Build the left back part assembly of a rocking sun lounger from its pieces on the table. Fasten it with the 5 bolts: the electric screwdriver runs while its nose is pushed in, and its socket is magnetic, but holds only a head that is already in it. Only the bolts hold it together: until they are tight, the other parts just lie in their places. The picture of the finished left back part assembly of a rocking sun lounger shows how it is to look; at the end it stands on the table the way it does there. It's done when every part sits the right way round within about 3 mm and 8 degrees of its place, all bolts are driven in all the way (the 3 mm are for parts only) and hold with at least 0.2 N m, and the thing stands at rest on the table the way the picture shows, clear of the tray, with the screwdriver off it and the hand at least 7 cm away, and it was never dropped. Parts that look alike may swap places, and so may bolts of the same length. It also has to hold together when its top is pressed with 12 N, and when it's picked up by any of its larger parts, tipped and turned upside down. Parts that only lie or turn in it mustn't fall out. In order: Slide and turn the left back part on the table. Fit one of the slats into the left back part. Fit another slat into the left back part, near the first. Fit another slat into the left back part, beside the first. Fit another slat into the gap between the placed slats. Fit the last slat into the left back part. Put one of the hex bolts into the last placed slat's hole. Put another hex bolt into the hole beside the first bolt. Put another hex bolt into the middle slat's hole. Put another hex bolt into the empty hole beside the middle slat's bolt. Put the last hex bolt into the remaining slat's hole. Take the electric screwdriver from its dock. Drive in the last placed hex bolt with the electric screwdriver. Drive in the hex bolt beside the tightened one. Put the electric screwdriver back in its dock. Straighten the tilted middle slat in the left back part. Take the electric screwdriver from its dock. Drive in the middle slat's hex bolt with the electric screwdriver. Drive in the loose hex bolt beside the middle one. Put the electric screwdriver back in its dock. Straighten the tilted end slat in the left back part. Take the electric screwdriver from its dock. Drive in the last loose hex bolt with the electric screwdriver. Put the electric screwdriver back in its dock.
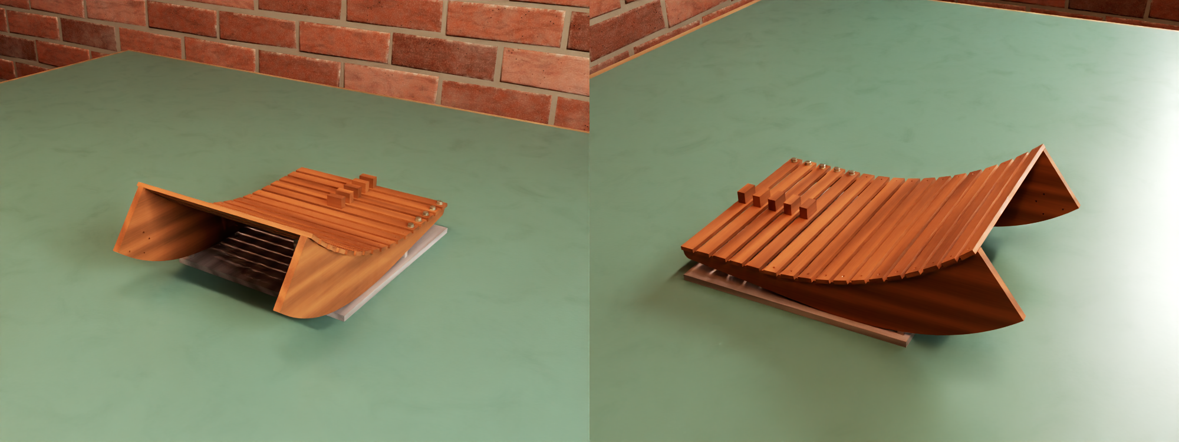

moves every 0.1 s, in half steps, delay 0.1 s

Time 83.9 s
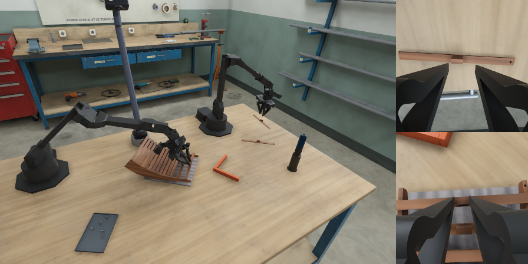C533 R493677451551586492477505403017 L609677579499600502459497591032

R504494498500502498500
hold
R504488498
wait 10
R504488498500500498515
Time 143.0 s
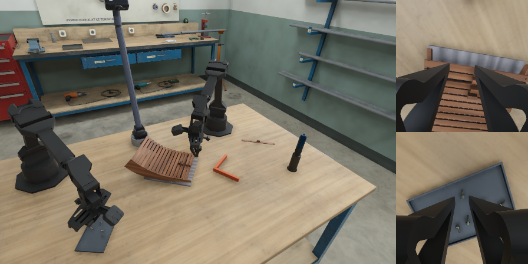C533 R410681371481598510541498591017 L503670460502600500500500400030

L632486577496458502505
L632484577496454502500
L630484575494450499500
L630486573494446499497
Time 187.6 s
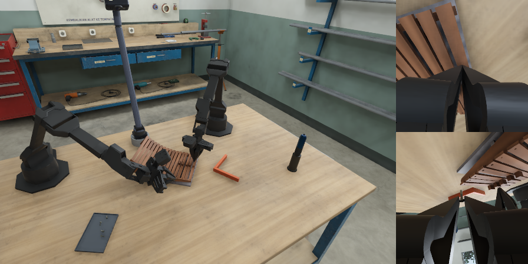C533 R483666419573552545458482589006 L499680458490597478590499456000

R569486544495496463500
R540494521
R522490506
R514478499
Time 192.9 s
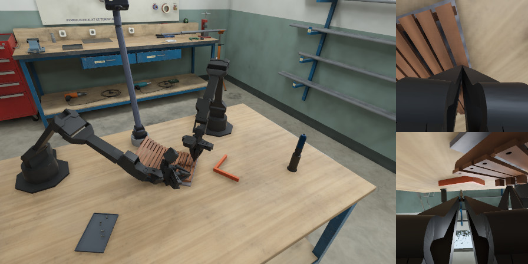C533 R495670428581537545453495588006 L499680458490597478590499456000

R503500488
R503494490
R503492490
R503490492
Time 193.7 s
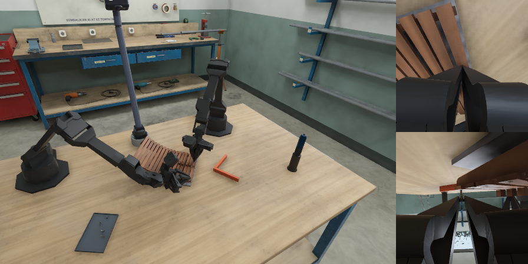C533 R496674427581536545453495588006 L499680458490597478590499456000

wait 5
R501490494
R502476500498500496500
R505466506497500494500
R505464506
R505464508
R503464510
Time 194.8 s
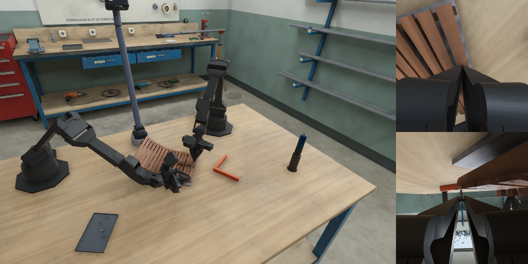C533 R496674427582536545454495589006 L499680458490597478590499456000

R503464510499498492500
hold
R503468510499498494500
R503480506500498496500
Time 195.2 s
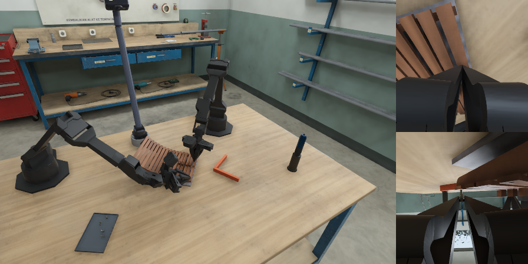C533 R496674427582536545454495589006 L499680458490597478590499456000

R504488502
R504490500500500498500
hold
hold
hold
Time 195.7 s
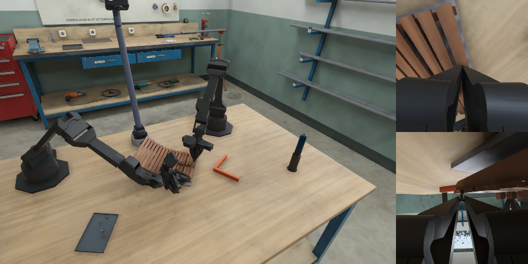C533 R496676428582536545454495589006 L499680458490597478590499456000

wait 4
R506478497 L497482494496500502500
R509476493 L491464489494500503500
R509474491500500496500 L485452489492500503500
R509472491 L479444488
L469440487
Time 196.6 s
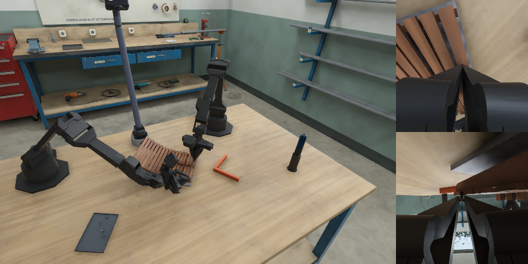C533 R496676428581537545454494588006 L499679458490597478590499456000

R507474491 L465446489490500503500
R507478491 L467452489
R505482490 L475458490
R505486490498502496500
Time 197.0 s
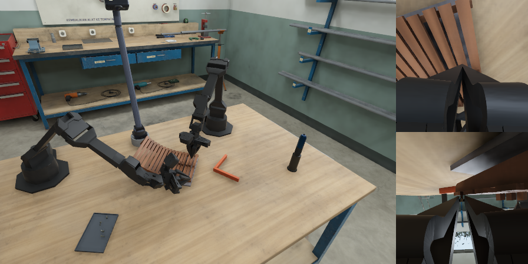C533 R496676428581537545453494588006 L496675459490597478590499456000

R503492492498502498500
R501494492
hold
hold
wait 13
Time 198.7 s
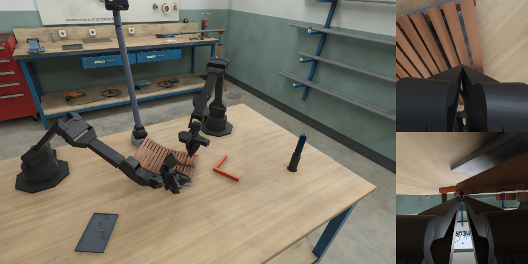C533 R496676428581536545453494588006 L495674459490597477590499456000

hold
R503488492
R504478494498502496514
R506474495499502494508
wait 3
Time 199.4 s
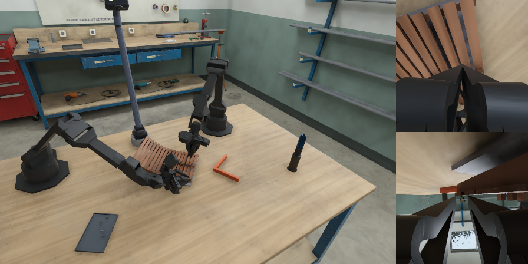C533 R496676427582536545454495589014 L495674459490597477590499456000

R502460496
R499438494501500494500
R495422494
R493404491
R495406490
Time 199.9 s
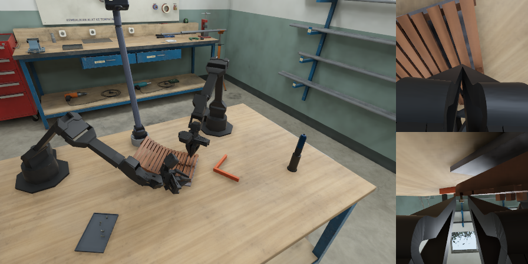C533 R495674428581537545454493588014 L495674459490597477590499456000

R499422488
hold
hold
R503448492
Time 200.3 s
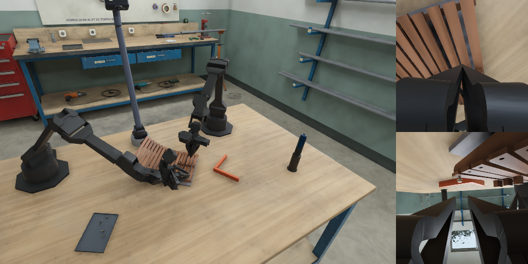C533 R494670427581536546453494588014 L495674459490597477590499456000

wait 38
L493474489492500503500
hold
hold
L493474489
hold
hold
hold
hold
hold
hold
hold
hold
hold
hold
hold
hold
hold
hold
hold
hold
hold
hold
hold
hold
hold
hold
hold
hold
hold
hold
hold
hold
hold
hold
hold
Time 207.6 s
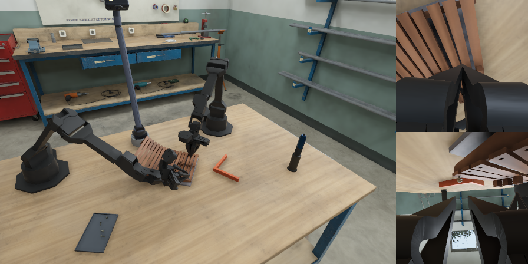C533 R494670427581537545453494588014 L495674458490597476590499456000

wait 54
R505450492
R497440490495502492500
R485432483488500495500
R459436466472496500500
R428448448455492506500
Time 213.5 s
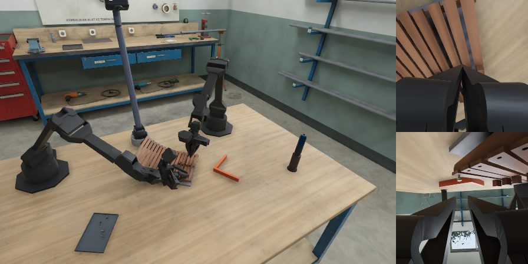C533 R492668427581538545453496588014 L495674458490597476590498456000

R402462429441490513500
R385468418434488519504
R375470415432482522500
R371470415429478528500
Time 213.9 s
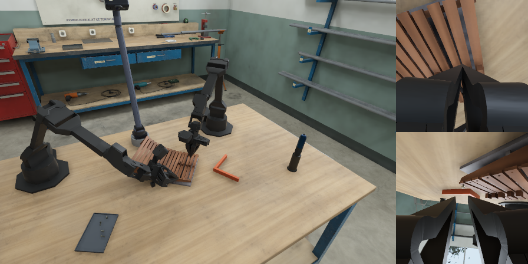C533 R480668419574555538447513584018 L495674458490597476590498456000

R371472415429472532500
R371476415427468536500
R370484419429464538500
R370494419432460540503
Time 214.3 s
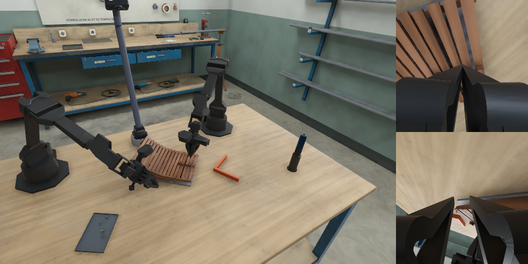C533 R458669405555581521429531564018 L495674458490597476590498456000

R368502419438458543500
R368506419442458545496
R369502417446456546500
R370498419452456546500
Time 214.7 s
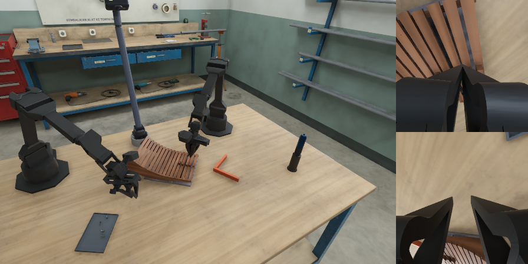C533 R440673395533594504412529538020 L495674458490597476590498456000

R374494421458458545500
R382498424466464541500
R413514442475476530500
R445528461486488519500
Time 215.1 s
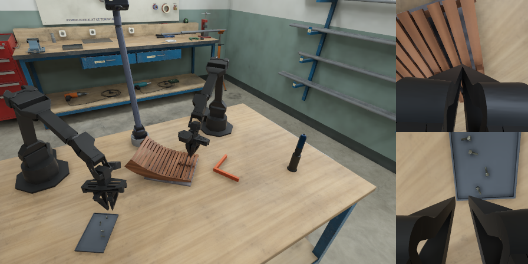C533 R421676383508599487401510511016 L495674458490597476590498456000

R475524482
R491516491
hold
hold
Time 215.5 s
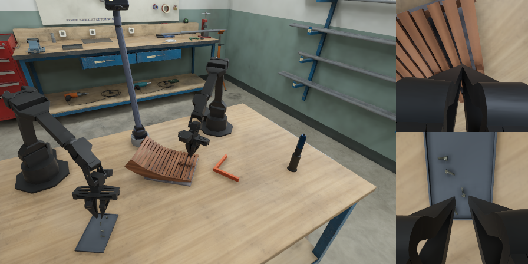C533 R414681379501598482400502505016 L495674458490597476590498456000

hold
hold
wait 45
R502496494 L497482492
R504506498 L501500494496500502500
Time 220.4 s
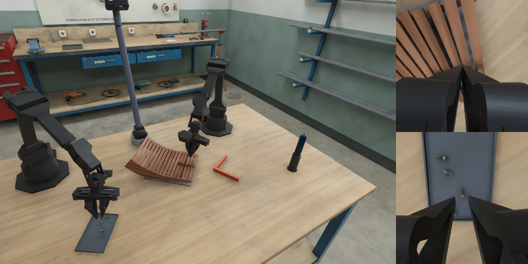C533 R414681379500598482400501505016 L495673458490597476590498456000

R508516501 L504518496498500500500
R506520501498502500500 L506528501500500500500
R504520502 L508530501
R504514502 L504520500
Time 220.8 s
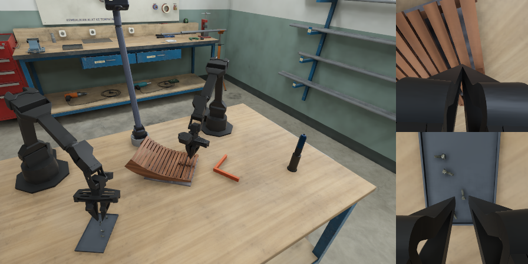C533 R414684379500598482400501506016 L495677458490597476590498456000

R504510502 L500512498
R504506500 L500508500500500500500
R506506501498500498500 L500508502
R504506502
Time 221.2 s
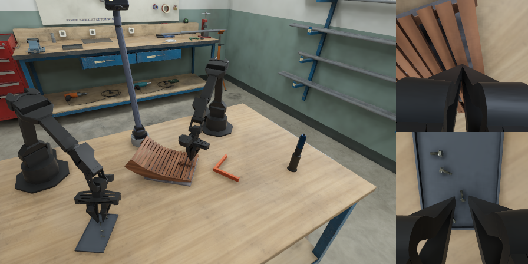C533 R414687379500598481400501506016 L495680459490597477590498456000

R502504502
L498496498
L498494498
hold
hold
L498494496
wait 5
R502500502
R506490499498500498500
R511482493496500496484
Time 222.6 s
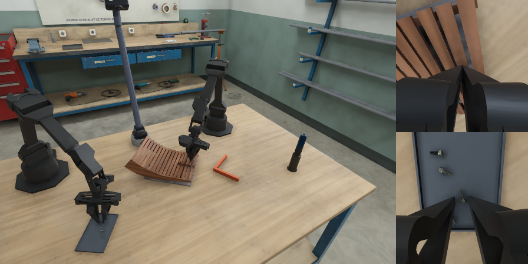C533 R414687379500598481400501506016 L495680459490597477590498456000

R511480493497500494500
hold
hold
hold
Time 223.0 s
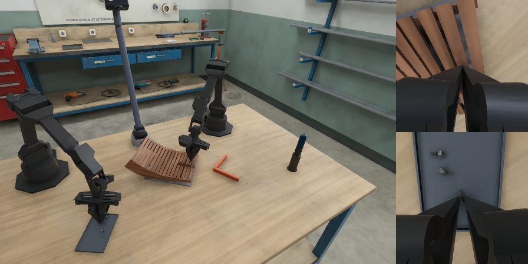C533 R414687379500598481400501506006 L495680459490597477590499456000

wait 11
R511462493
R515442493497500492500
R530418503499504486500
R551400516504510476500
R583412537517520467500
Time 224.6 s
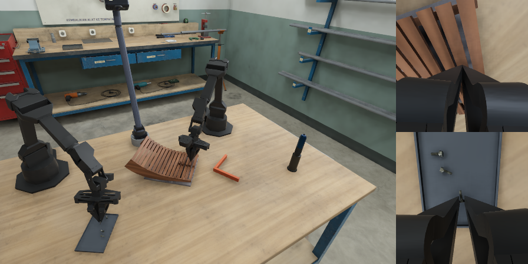C533 R414685379500598482400501507006 L495680459490597477590499456000

R613434560530530458500
R636446574540538451500
R646454581549542448500
R648454583555544448500
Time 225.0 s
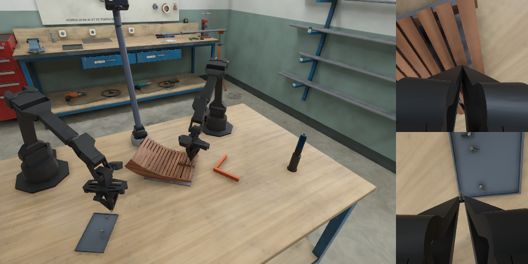C533 R427676387515599494404516523006 L495680459490597477590499456000

R650448583561544449500
R649446585566542451500
R647446585570540454500
R645452585574538458500
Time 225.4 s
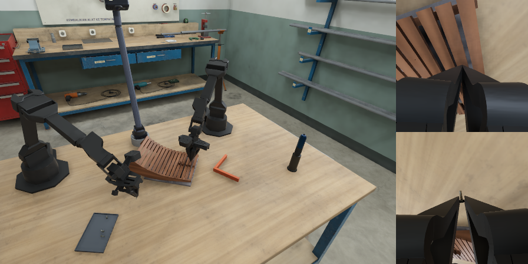C533 R450671402542588522420524555006 L495680459490597477590499456000

R645456587576534460500
R645456587577530464500
R645454585577526468500
R642450582575520472500
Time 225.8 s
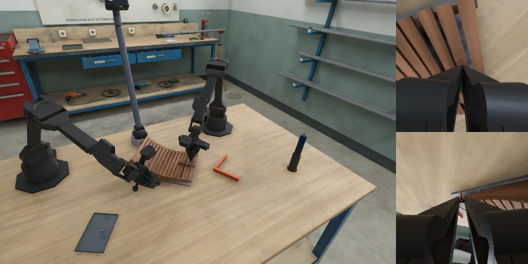C533 R468668413559569542434512574006 L495680459490597477590499456000

R636448580572516476500
R609464565554510480500
R574486546534506483500
R542494528
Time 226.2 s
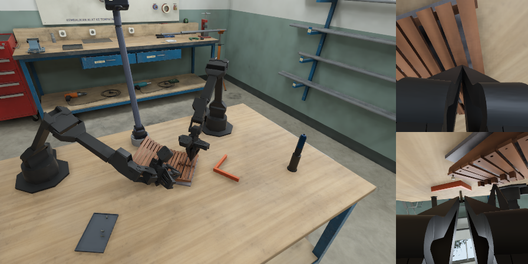C533 R488666427571541557442486581006 L495680459490597477590499456000

R523490510
hold
hold
hold
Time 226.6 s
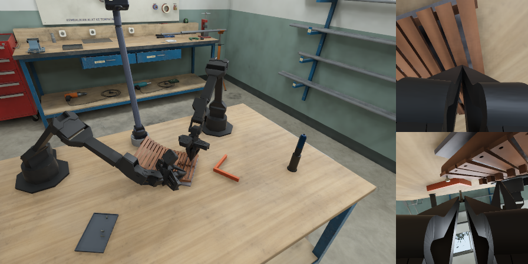C533 R491669429572537559443483581006 L495680459490597477590499456000

L498494496
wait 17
R508476499
R504492494499500494500
R503504490499502494500
R503510488
R501508486
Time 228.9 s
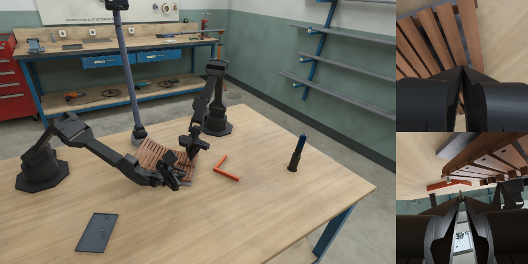C533 R491670429572537559443485580006 L495680459490597477590499456000

R501504488
R501498488
R501494490
R503492490
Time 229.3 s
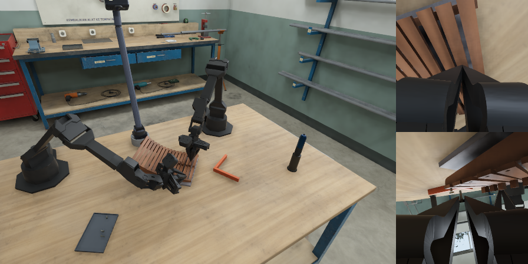C533 R491673428572537558443485581006 L495680459490597477590499456000

R503492492 L498494496498500502500
R503492492
R503492492
R503492492498502498500
